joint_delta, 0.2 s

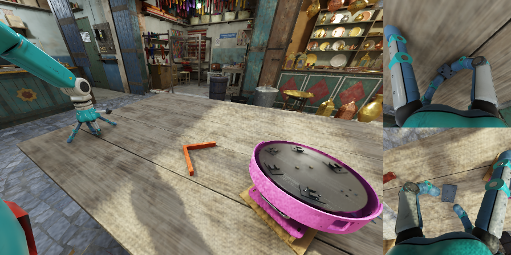R joints 62 80 -46 125 98 -97 22, 366 -323 279, 1 -1 -100, 79 61 0, 38, tips 0 -26 111, 97 0 108, 0 26 112, -96 0 108. L joints 46 83 -100 56 -49 46 -123, 314 714 2, -1 0 -100, 1 -100 0, 24, tips 0 19 111, 93 0 111, 0 -19 111, -96 0 108. Torso joints 467. Base. Head 35 30. Camera 151 52 325, 71 49 -50, 57 -82 0

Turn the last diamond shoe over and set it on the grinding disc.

R500500500500500500500499t500500501i499500500m500500500r500500500 L500500500500500500500490t500495500i503500497m500505500r500500500 B500500500 E499500
